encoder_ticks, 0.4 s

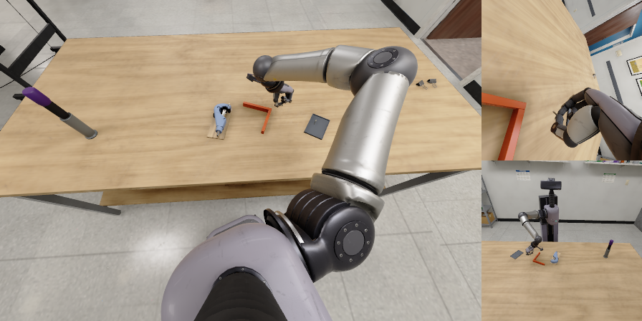R joints 123 50 35 90 82 87 -71, 485 -374 68, -24 -1 -97, 16 -99 -3, 0, tips 15 34 90, 16 45 91, 6 36 58, -8 34 52. Torso joints 668. Base. Head -24 64. Camera 107 -27 560, 40 -18 -90, -41 -91 0
3445,2616,2449,3067,2985,3035,1235,0,15,34,90,16,45,91,6,36,58,-8,34,52,668,0,0,2048,1776,2776

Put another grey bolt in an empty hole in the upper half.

3437,2573,2460,3091,2956,2995,1151,0,15,35,89,16,44,90,6,36,58,-8,34,52,668,0,0,2048,1777,2776
